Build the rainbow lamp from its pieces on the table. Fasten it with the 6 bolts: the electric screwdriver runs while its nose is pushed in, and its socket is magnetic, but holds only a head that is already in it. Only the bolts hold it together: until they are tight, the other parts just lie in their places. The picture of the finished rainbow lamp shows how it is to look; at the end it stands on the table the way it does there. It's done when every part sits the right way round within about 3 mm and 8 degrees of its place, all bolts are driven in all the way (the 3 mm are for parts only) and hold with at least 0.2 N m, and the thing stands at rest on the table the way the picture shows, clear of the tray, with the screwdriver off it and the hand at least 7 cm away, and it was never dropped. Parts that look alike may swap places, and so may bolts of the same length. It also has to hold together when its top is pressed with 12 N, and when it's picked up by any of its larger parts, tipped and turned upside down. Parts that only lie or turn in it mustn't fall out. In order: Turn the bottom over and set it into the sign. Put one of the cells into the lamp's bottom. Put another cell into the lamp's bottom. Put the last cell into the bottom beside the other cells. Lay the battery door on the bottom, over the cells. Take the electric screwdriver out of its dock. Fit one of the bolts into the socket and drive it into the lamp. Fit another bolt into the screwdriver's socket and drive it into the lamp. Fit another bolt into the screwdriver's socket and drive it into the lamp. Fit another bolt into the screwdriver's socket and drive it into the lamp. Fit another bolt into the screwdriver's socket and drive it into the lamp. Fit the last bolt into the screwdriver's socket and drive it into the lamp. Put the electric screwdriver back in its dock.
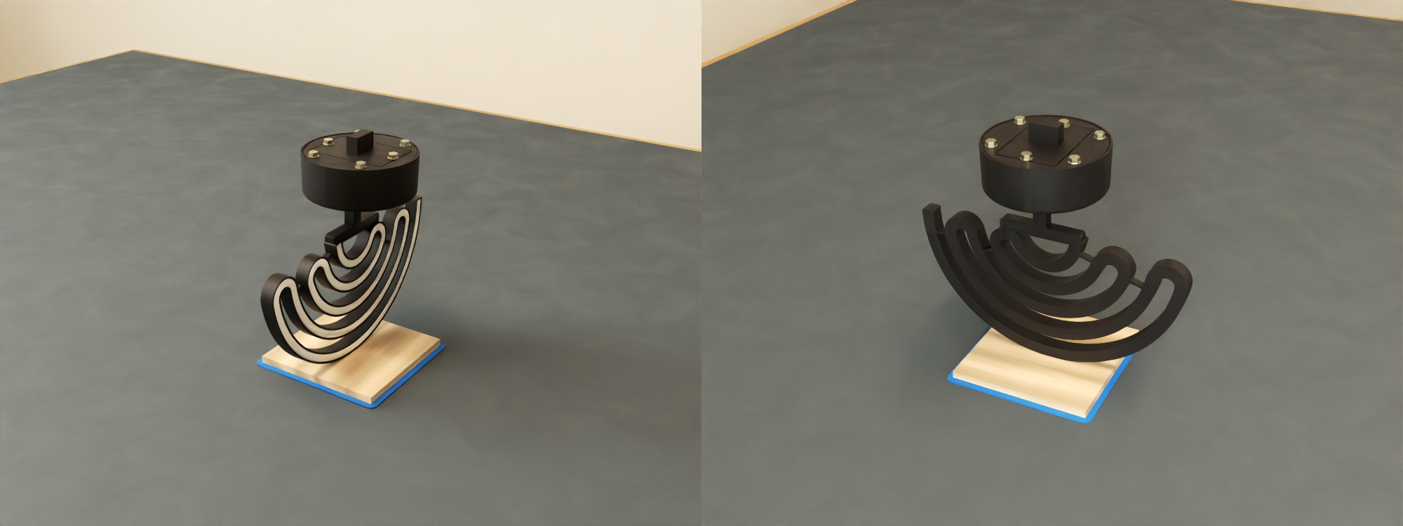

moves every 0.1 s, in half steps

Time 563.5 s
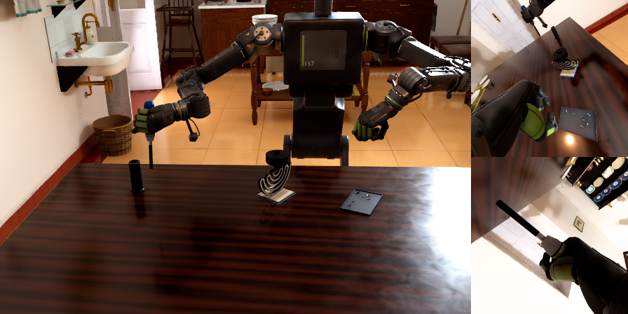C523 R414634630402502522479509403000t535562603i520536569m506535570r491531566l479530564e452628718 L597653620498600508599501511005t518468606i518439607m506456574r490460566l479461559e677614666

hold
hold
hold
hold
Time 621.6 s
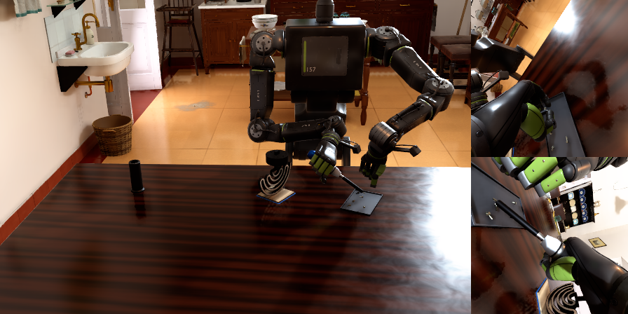C523 R558693638444578471508470405000t535562603i520536569m505535569r491531566l479529564e518674714 L603694627479597490474485405000t517464606i519442608m507456574r490460566l478461560e656627656

Rl500510483
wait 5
Rl499509483
hold
hold
Rm501510487
hold
hold
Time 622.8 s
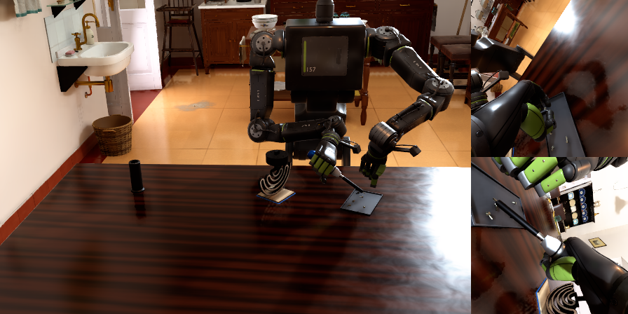C523 R558693638444578471508470405000t535562603i520536569m506535569r491531566l479529564e518674714 L603694627479597490474485405000t517464606i519442608m507456574r490460566l478461560e656627656

Rm500510487
hold
hold
R496488499500498500500
R489476495500496500500
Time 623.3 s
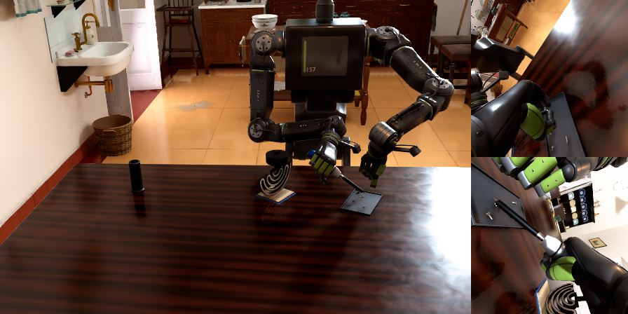C523 R558692637444578470509470405000t535562603i520536569m506535569r491531566l479529564e517674713 L603694627479597490474485405000t517464606i519442608m507456574r490460566l478461560e656627656

R486466485500490503500
R485456473501484506500
R485446458501480508500
R486440446504474512500l500510483e469472449
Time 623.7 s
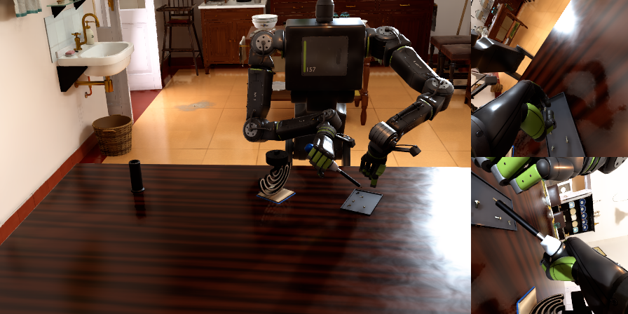C523 R555683631444575465520471406000t535562603i520536569m506535569r491531566l479529564e513672708 L603694627479597490474485405000t517464606i519442608m507456574r490460566l478461560e656627656

R489438439502470514500m499510487
R488434433501468516500
R491434433503466517500
R492432434503466517500
